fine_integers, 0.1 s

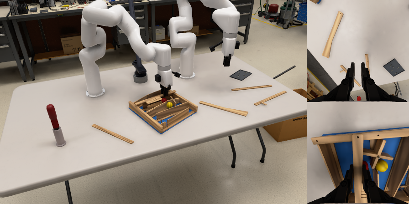R 346 50 82, 0 0 -100, 98 21 0, 19. L 401 419 229, 0 0 -100, -94 34 0, 15. Camera 1566 -414 833, -81 26 -53, 33 94 -4
34631,4975,8204,-19778,-24391,-41,1882,40078,41876,22889,-18062,25682,-3,1483

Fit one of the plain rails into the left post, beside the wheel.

34631,4972,8163,-19782,-24399,23,882,40073,41878,22895,-18062,25682,-3,1483
